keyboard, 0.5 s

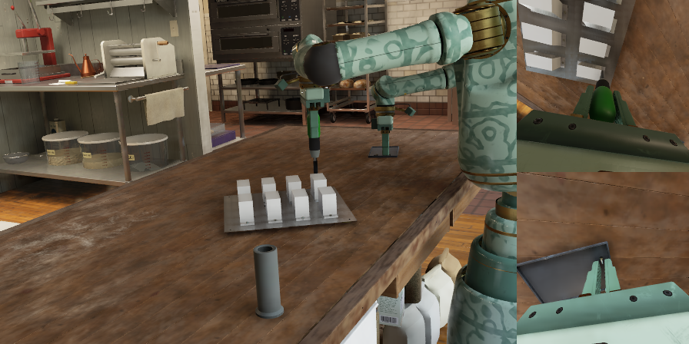R 396 459 1944, -4 99 -14, -25 -14 -96, 9. L 125 299 1553, -1 100 0, -6 0 100, 34. Base. Camera 476, -2 25 97, 100 7 0

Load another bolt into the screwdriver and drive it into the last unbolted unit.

R> s1 L> f1 w1 x33
